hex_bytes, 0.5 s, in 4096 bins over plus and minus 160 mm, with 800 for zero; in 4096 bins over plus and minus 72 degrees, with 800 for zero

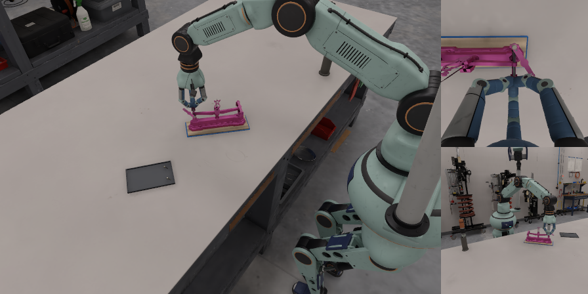R -103 745 915, -1 100 0, -94 -1 35, 0, tips 0 -8 143, 5 1 140, -5 0 140. Base. Camera 836, 0 73 69, 100 1 0

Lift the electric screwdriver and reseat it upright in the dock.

7FD7F9875800800800FFF80075288F8D087A8E77318748D8800800800
